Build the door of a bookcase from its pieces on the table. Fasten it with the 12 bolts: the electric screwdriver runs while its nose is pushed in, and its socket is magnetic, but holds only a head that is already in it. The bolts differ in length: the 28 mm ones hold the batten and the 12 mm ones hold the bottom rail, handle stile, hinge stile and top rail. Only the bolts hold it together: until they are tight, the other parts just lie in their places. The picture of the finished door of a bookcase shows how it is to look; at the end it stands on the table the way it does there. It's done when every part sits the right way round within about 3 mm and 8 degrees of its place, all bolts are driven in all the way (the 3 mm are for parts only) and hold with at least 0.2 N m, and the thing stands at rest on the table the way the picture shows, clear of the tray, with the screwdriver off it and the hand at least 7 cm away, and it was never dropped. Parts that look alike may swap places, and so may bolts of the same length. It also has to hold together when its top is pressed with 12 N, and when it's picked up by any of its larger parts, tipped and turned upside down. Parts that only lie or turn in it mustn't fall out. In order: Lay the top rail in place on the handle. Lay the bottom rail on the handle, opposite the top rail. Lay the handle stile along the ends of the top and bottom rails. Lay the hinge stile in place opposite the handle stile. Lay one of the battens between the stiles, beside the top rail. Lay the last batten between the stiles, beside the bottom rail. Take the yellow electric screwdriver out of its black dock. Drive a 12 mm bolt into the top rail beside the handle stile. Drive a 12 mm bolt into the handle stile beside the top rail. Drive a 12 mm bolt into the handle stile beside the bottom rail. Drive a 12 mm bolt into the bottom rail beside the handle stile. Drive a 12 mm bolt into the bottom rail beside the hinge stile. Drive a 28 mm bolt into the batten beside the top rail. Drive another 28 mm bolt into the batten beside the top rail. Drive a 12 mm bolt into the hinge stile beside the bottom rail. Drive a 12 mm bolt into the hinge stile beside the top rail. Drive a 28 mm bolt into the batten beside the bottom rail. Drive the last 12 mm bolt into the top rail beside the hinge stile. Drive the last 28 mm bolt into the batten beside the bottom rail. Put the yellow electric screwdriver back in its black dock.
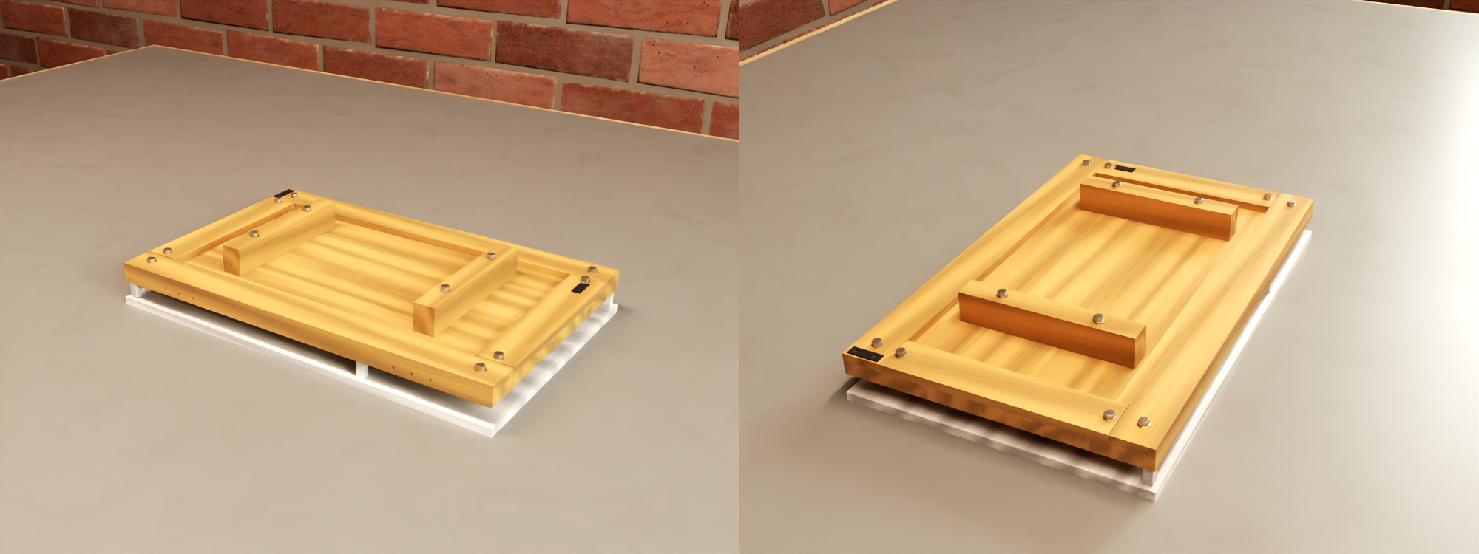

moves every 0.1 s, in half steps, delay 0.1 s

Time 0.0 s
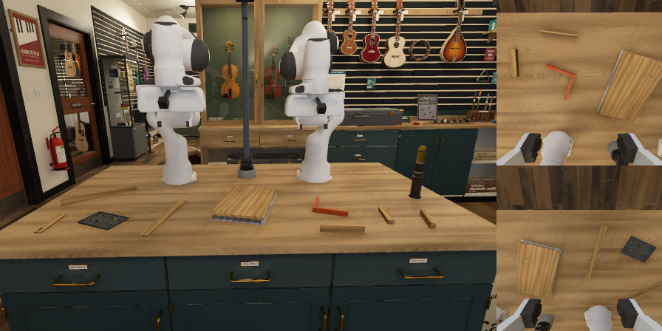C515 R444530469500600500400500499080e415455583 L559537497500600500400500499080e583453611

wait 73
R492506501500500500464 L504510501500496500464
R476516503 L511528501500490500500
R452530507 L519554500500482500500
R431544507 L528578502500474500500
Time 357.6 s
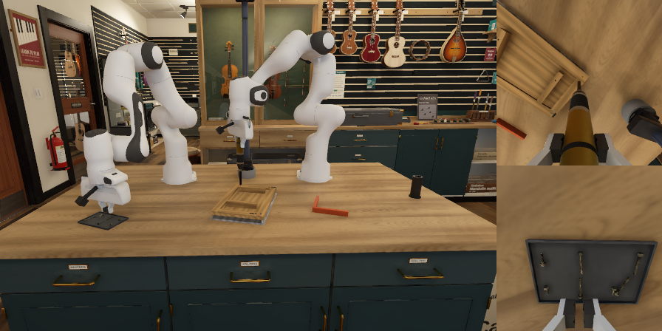C515 R373610488500600500407500537008e389470557 L493563557500600500459500591031e582453610

hold
L501510502
hold
hold
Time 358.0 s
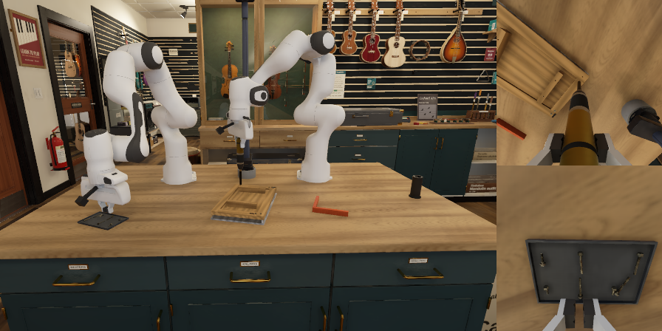C515 R373610488500600500407500537008e389470557 L493564557500600500459500591031e582453610

L502508499
hold
hold
hold
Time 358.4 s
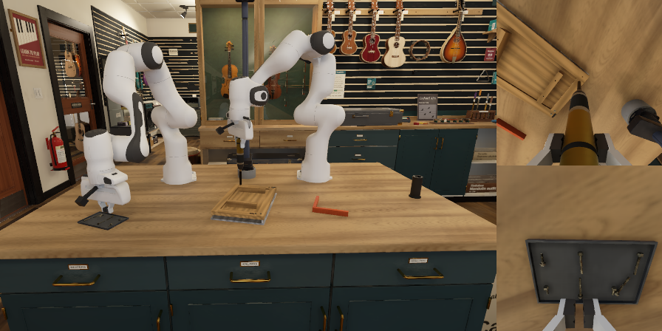C515 R373610488500600500407500537008e389470557 L493564557500600500459500591031e582453609

hold
hold
hold
L501510502
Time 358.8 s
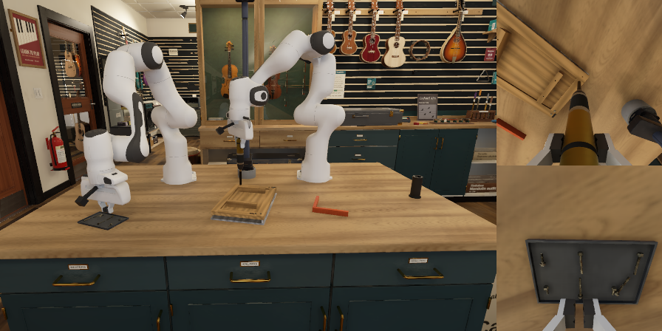C515 R373610488500600500407500537008e389470557 L493564557500600500459500591031e581453609

hold
hold
hold
hold
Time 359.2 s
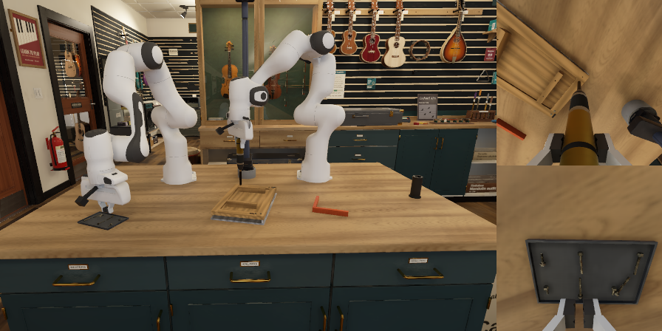C515 R373610488500600500407500537008e389470557 L493564557500600500459500591031e581453609

L502510499
hold
hold
hold
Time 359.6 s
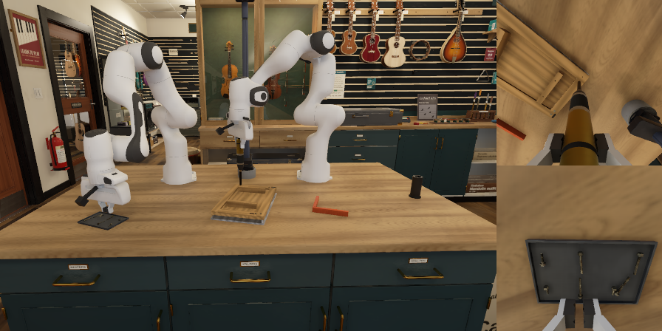C515 R373610488500600500407500537008e389470557 L493564557500600500459500591031e581453609

hold
hold
hold
hold
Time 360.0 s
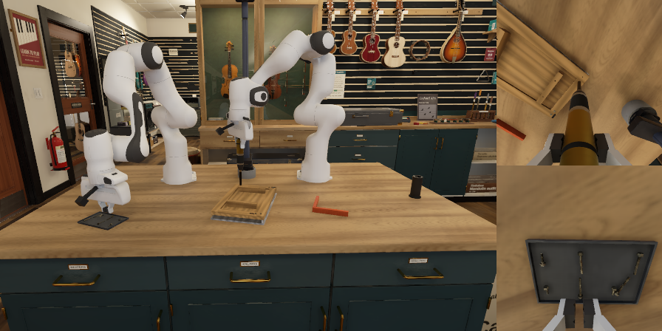C515 R373610488500600500407500537008e389470557 L493564557500600500459500591031e581453609

hold
hold
L501508502
hold
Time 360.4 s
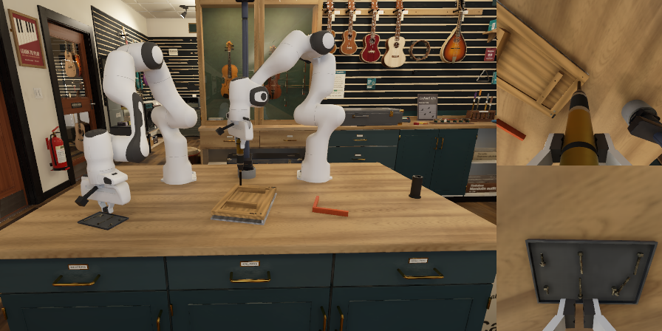C515 R373610488500600500407500537008e389470557 L493564557500600500459500591031e581453609

R501508502500498500500
R500520506500496500500
R501528508500496500500 L503510501
R502528506
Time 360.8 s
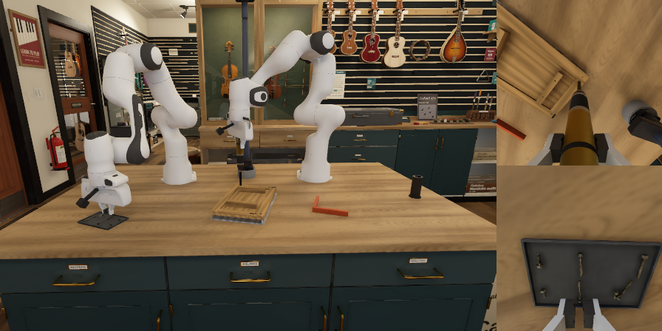C515 R373614489500600500406500535008e388472555 L493565557499600500459500591031e581453609

R501520502500498500500
R501514502
R500508500
R500506500 L500510500
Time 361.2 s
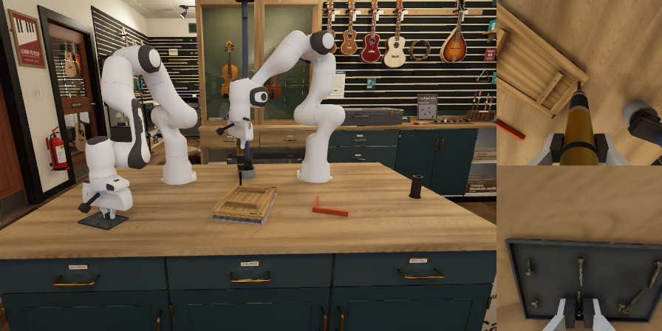C515 R373617489500600500406500534008e388474553 L493565557499600500458500591031e581453609

hold
hold
L503510501
hold
hold
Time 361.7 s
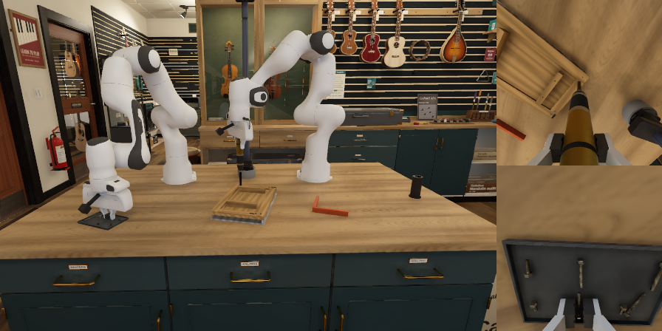C515 R373617489500600500406500535008e387474553 L493565557500600500459500591031e581453609

Re508500498
hold
hold
L503510501498498501500
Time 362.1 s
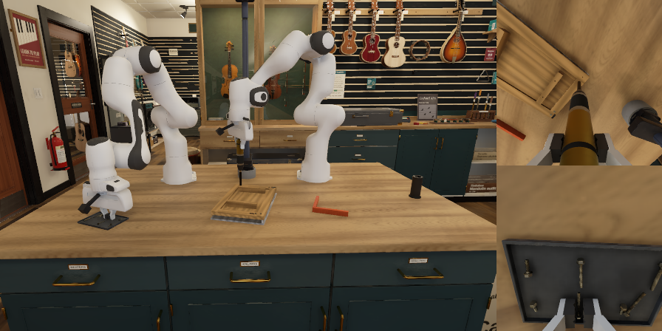C515 R373617489500600500406500535008e388474552 L493565557500600500459500591031e581453609

R502502499 L503510501500492500500
R500502500 L502502499500486500500
L502472499
R500500500500500500492 L503446501
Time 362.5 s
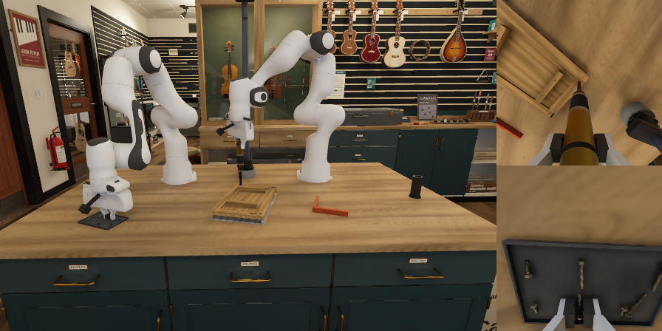C515 R373617489500600500406500534008e388474552 L493564557500600500453500588031e582453611

L500450500
L498470501
L500490500500498500500
R500500500
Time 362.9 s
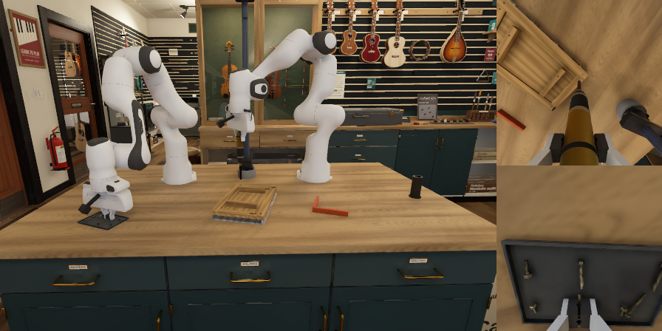C515 R373617489500600500406500535002e388474552 L493556557500600500452500588031e585454614

hold
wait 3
Re510500497
hold
hold
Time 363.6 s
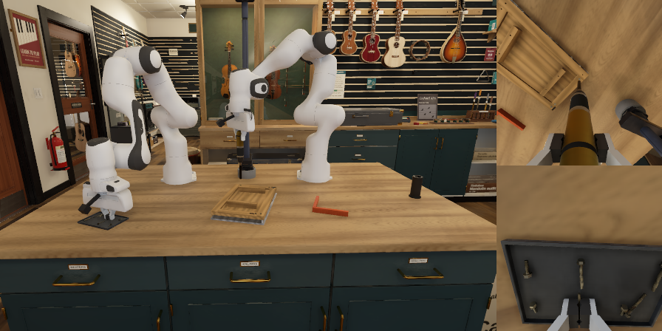C515 R373617489500600500406500535002e389474552 L493556557499600500452500588031e585454614

hold
hold
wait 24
R502494499 L495496497
R509480501501502496500 L484488488500502500500
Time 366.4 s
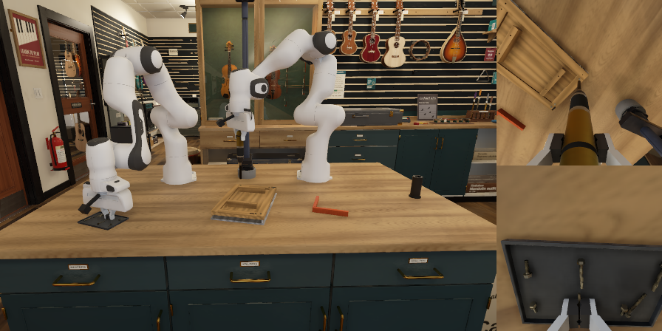C515 R373617489500600500406500535002e390474552 L493556557499600500452500588031e585453614

R519464507505506488500 L467478475
R538452515511514476500 L445466459500502500500
R560448525518522465500 L429458449500502500500
R579446532525528454500 L422454447501502502500
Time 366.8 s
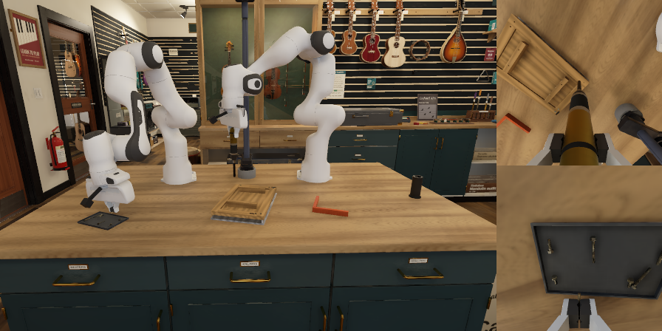C515 R383607493520598508413514547002e389468560 L480548548500600500454500589031e578454605

R593450536530530449500 L422454447501504502500
R600456538535528445500 L423454443
R601460540538528446500 L423452443501502502500
R598462538540526447500 L421450443499504503500
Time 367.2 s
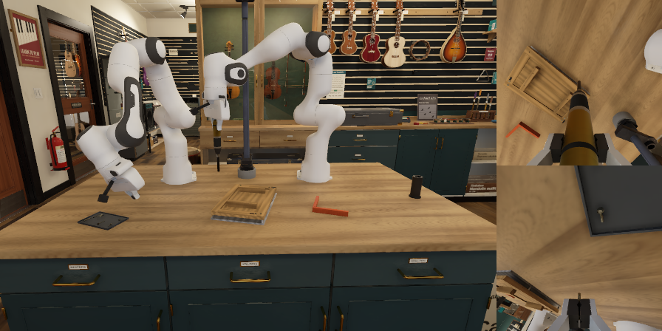C515 R404597501557580521434529569002e390465565 L464538536500600500456500590031e569457590

R600464538543524449500 L422450447
R601468540547520449500 L426454450500502500500
R599468540547518449500 L435460453501502502500
R597470541548516451500 L449474457
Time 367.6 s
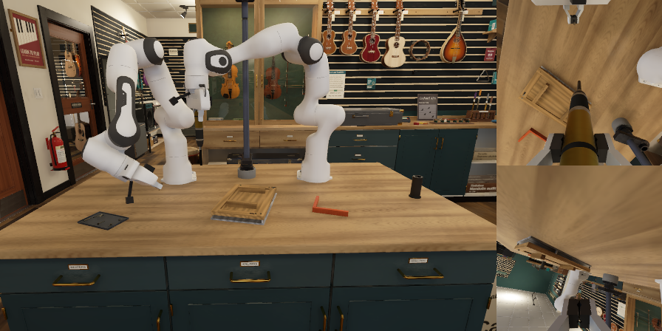C515 R423591509581551531453524585002e387467562 L450530526500600500457500590031e559465577

R594470538546512454500e465534469 L463486463499502503500
R586472534544508459500 L482502476
R574476527537506465500 L496506487
R557480522531502471500 L501504496
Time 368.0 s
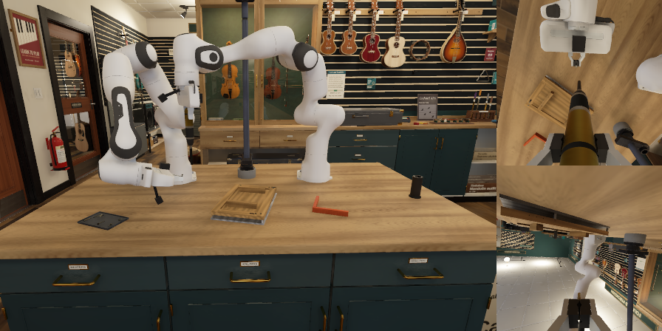C515 R442585516593512535464506593002e382474557 L445529521499600500458500591031e554469572

R541486516522502478500
R526492511515502487500 L500498500
R516496505508500493500
hold
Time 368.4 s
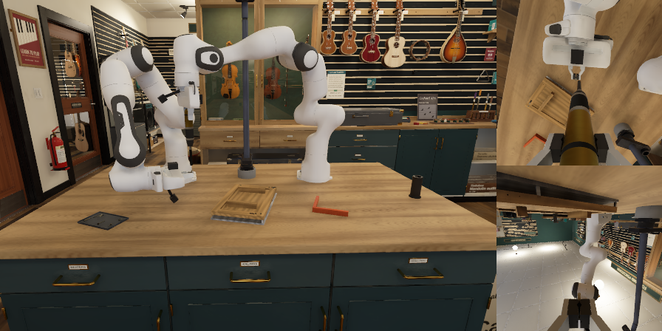C515 R447583518594500535465500594002e380477553 L445530521499600500458500591031e554469572

hold
R500500500
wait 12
L504506492
L510514484
L510518484
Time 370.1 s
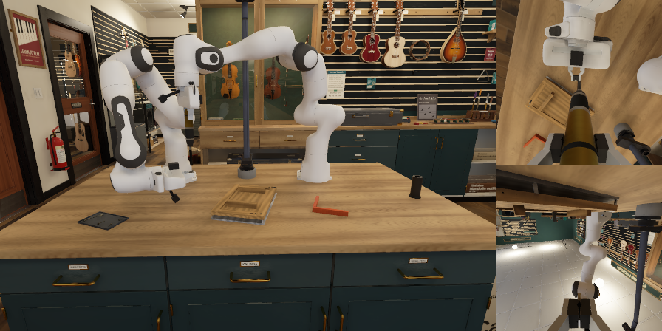C515 R447583518594500535465500594002e380477553 L446531520499600500458500591031e555469572

L504514492
L502510499
L502508499
hold
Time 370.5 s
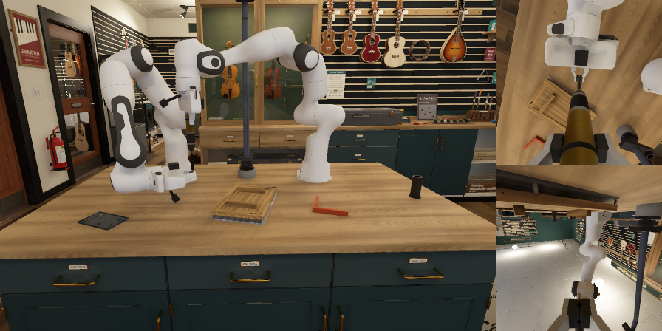C515 R447583518594501535465500594002e380477553 L447534518498600500458500591031e555469571

hold
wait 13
L501500502
L501496502
L501496502
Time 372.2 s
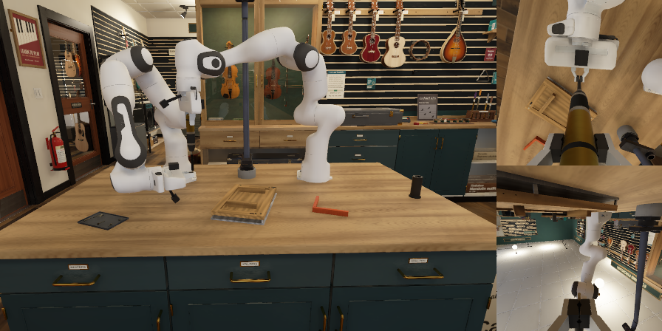C515 R447583518593500535465500593002e380477553 L447534518498600499458500591031e555469572

L501500502
L501502502
hold
hold
hold
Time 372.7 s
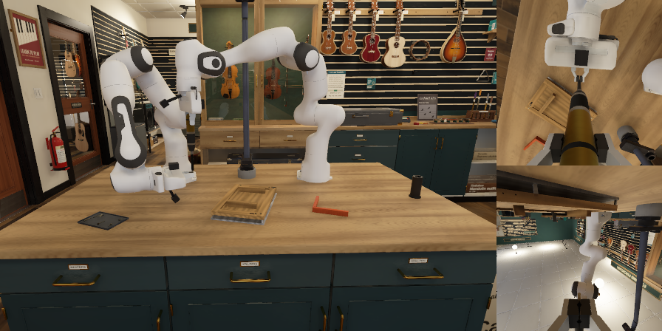C515 R447583518594501535465500594002e380477553 L447534518498600499458500591031e555469572

R500498500
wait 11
L500506500
L500514500
L500516500
L502514499
L502512499
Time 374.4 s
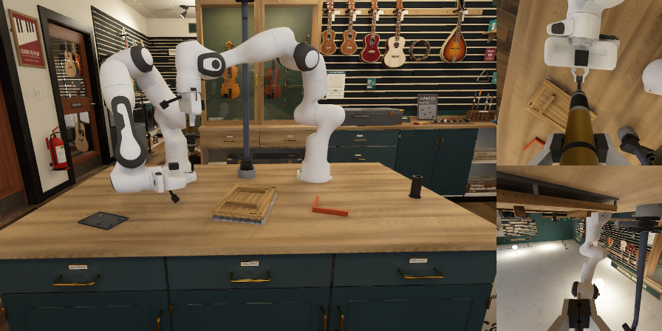C515 R447584518593501536464500593000e380477553 L447536518498600499458500591031e555469571

hold
R500498500 L500500500
L501494502
L501494502
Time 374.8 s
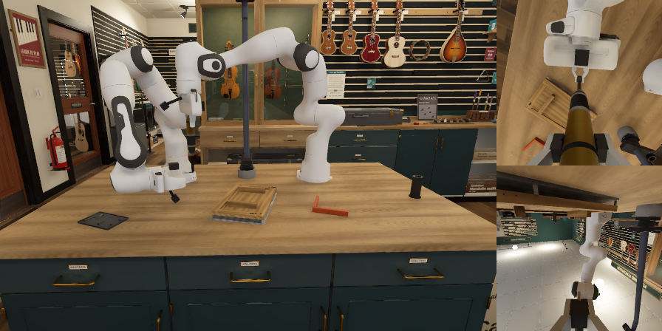C515 R447584518594501535465500594000e380477553 L447535518499600500458500591031e555469571

L500496500
hold
hold
hold
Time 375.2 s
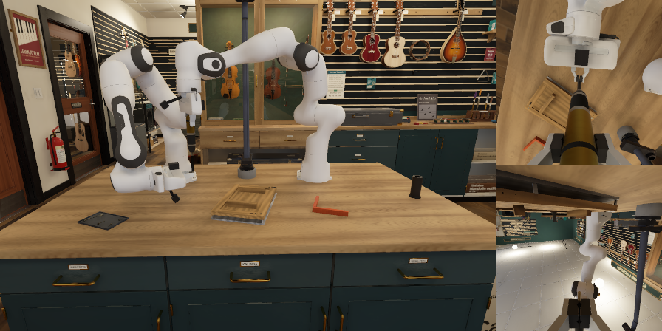C515 R447583518594500535465500594002e380477553 L447535518499600500458500591031e555469571

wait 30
R500500500502500499515 L500496500
hold
R500500500500500500500
hold
R497500499 L503498501
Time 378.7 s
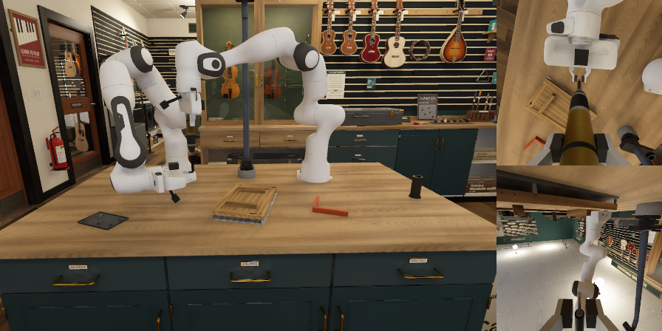C515 R447583518594500535465500594017e379478553 L447535518499600500458500591031e555469571

R483502493497500499500 L516496503
R466502486492500501500 L532494507
R452506480471500501500 L549496497
R444508476446496500500 L564502482
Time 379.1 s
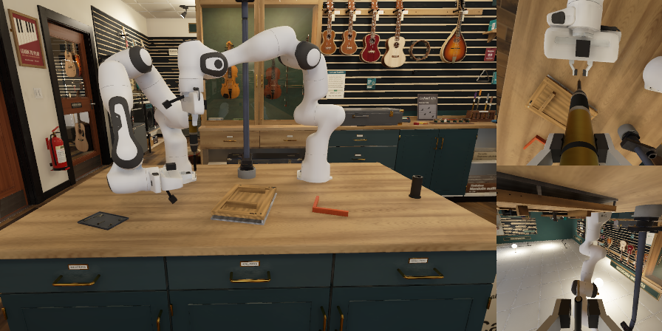C515 R441584516593504535464509593017e378477554 L453534519498600499458500591031e559465575

R441514473425492501500 L579512465
R445518471410488501492 L589516455
R448520475406482500500e499482523 L593516450
R447518473408476502500 L593512448
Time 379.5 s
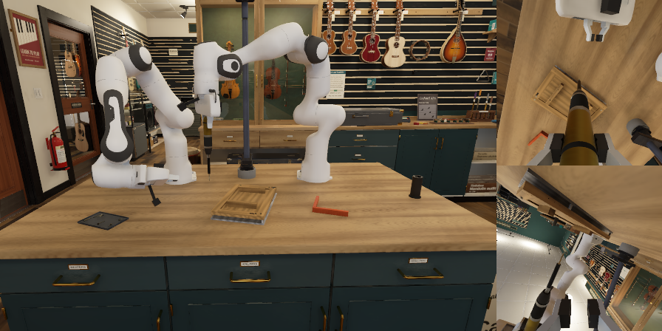C515 R429588510590526534457562566007e377474559 L471538510498600500458500591031e567460579

R447518473411470503500 L593512450
R447516473411466505500 L594516451499500498500
R448516475414460506500 L587520456
R450516476416454508500 L576522463
